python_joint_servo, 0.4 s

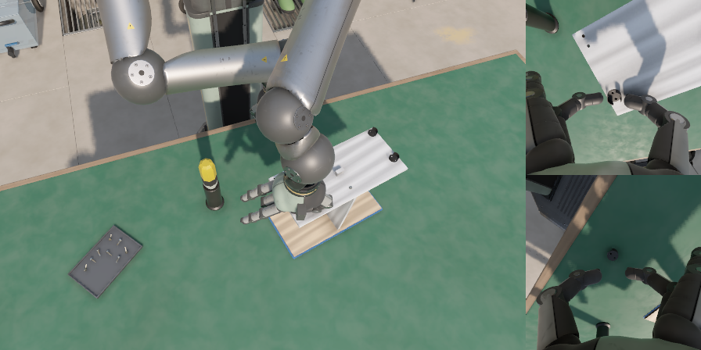R joints 52 11 -96 102 -83 -41 135, 301 13 808, 2 2 -100, 71 71 3, 30, tips 0 -25 129, 23 102 129, 0 23 131, -23 103 129. L joints 90 -22 -131 32 -71 36 40, 603 -62 955, -8 4 -100, 32 95 2, 27, tips 0 23 128, 23 -98 133, 0 -21 130, -23 -97 134. Torso joints 843. Base. Camera 863 -233 1634, -46 18 -87, 33 94 2
right.servo_j([0.905, 0.193, -1.676, 1.787, -1.457, -0.716, 2.364])
right.gripper.move(0.030)
right.move_thumb(0.000, -0.025, 0.129)
right.move_index(0.023, 0.102, 0.129)
right.move_middle(0.000, 0.023, 0.131)
right.move_ring(-0.023, 0.103, 0.129)
left.servo_j([1.563, -0.387, -2.284, 0.554, -1.232, 0.632, 0.698])
left.gripper.move(0.027)
left.move_thumb(0.000, 0.023, 0.128)
left.move_index(0.023, -0.098, 0.133)
left.move_middle(0.000, -0.021, 0.130)
left.move_ring(-0.023, -0.097, 0.134)
torso.move(0.843)
base.move(0.000, 0.000, 0.000)

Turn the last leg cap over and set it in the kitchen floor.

right.move_middle(0.000, 0.024, 0.130)
left.servo_j([1.593, -0.368, -2.247, 0.591, -1.253, 0.614, 0.698])
left.move_thumb(0.000, 0.024, 0.129)
left.move_index(0.023, -0.103, 0.129)
left.move_ring(-0.023, -0.102, 0.130)
